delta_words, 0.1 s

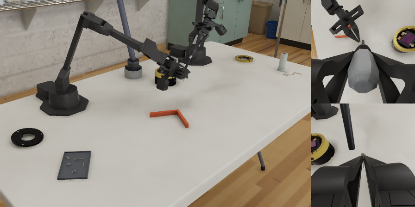R 143 588 1445, 53 63 57, 73 1 -68, 2. L 201 457 1534, -38 82 -42, -28 33 90, 33. Camera 703, 1 45 89, 100 -2 0

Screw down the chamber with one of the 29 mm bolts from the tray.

R left 8 up 2 away 9 tipaway 0 close 2 L right 0 close 4
